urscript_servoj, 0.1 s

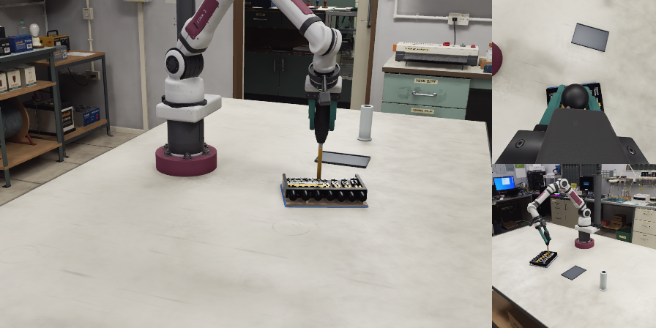R joints 20 32 94 2 83 -156, 383 -29 168, -8 46 -88, 98 18 0, 36. Camera 661 -1350 532, -32 89 -33, 94 34 1
servoj([0.3407, 0.5667, 1.6489, 0.0399, 1.4509, -2.7256])
rq_move(140)

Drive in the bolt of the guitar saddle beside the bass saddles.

servoj([0.3415, 0.5674, 1.6456, 0.0378, 1.4488, -2.7239])
rq_move(254)
